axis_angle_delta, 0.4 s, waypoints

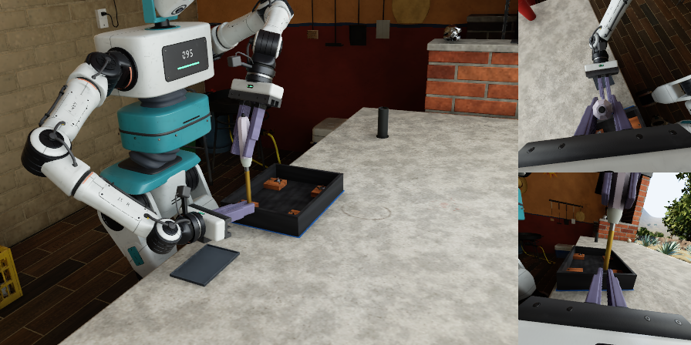R 433 -191 82, 21 97 -13, 98 -21 0, 11. L 432 -192 233, -9 -42 -90, -98 21 0, 28. Base. Camera 1050 -1151 637, -48 80 -38, 87 49 -5

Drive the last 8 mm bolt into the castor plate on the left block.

right position: -0.2 -1.1 0.4; gripper: 0.8
left position: 0.2 0.8 0.2; rotation: 0.05 1.00 -0.05 0.2; gripper: 0.0
base: 0.0 0.0 0.0
